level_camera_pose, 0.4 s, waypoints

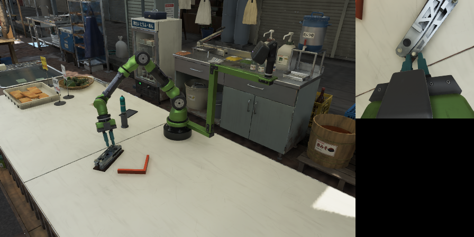R -347 735 1173, 20 93 -30, -89 5 -45, 19. Camera 785, 0 45 89, 100 -1 0
R413684543520593470411505455019

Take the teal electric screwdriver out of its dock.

R414674546519594472411505455019
